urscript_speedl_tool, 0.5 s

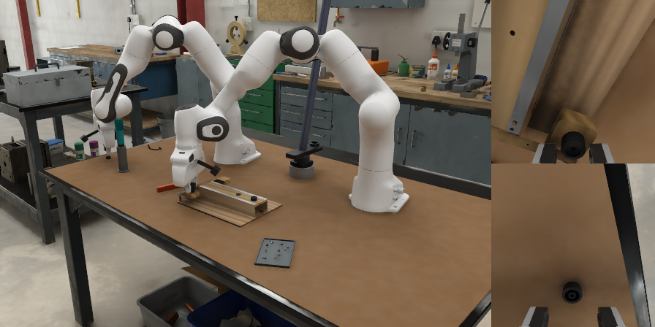R -633 644 2079, 0 100 0, -44 0 90, 44. L -198 619 1556, 0 100 -1, -28 0 -96, 29. Camera 686, 0 33 95, 100 1 0

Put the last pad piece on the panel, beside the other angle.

speedl(in_tool([0.000, 0.000, 0.000, 0.00, 0.00, 0.00]), a=5) # right
rq_move(115) # right
speedl(in_tool([0.000, 0.002, -0.044, 0.00, 0.00, 0.00]), a=5) # left
rq_move(163) # left
